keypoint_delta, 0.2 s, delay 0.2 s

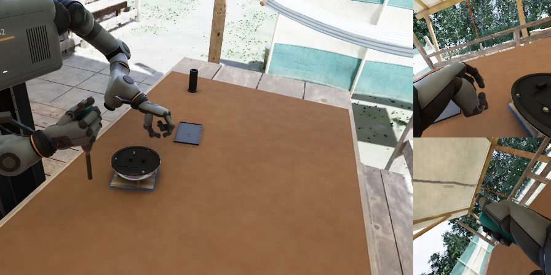R -217 393 703, 45 -34 83, 84 -16 -52, 0, tips 71 93 79, 24 36 85, 6 26 71, -12 23 63. L -86 642 953, 27 87 -42, -95 32 3, 2, tips 17 -33 108, 25 -59 109, 6 -44 75, -13 -40 67. Base. Camera 1478, 6 55 83, 99 -10 0

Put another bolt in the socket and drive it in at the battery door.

R500499500499500501499500501t495502500i500498493m500500494r500502495 L467525505543488507533490517t501500500i501501500m500500500r500500500 B500500500
